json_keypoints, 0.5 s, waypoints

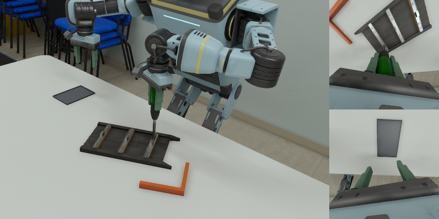R 387 -301 901, 0 0 -100, 27 -96 0, 70. L 476 142 919, 1 0 -100, -33 -94 0, 31. Base. Camera 1241 741 1461, -70 -51 -50, -62 78 8
{"right": {"points": [387.4, -301.7, 1021.5, 374.8, -258.3, 901.6, 398.8, -344.7, 901.3]}, "left": {"points": [475.1, 142.0, 1039.4, 467.3, 118.0, 919.4, 484.2, 166.1, 919.5]}, "base": [0.0, 0.0, 0.000]}

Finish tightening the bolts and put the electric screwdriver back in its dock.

{"right": {"points": [387.5, -301.8, 1021.3, 374.9, -258.4, 901.4, 398.9, -344.8, 901.1]}, "left": {"points": [475.6, 142.1, 1034.2, 472.5, 132.7, 914.2, 479.2, 151.5, 914.2]}}
